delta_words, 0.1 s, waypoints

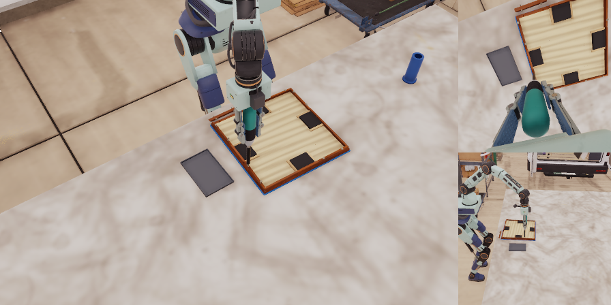R 42 927 821, 3 100 -3, 86 -1 50, 35. Base. Camera 1099, -1 78 63, 100 1 0

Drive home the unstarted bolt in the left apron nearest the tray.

R up 1 close 35 B500501500
